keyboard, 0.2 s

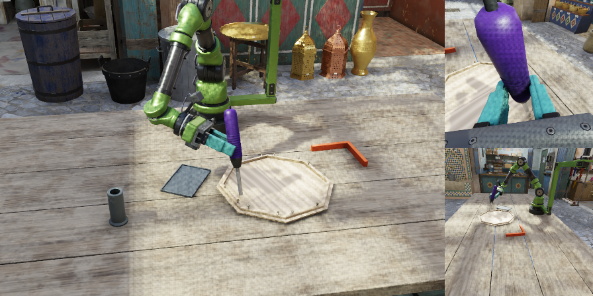R 28 605 1056, 89 32 -31, -24 -24 -94, 33. Camera 1527, 0 50 87, 100 -1 0

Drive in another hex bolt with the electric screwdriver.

> f4 x33
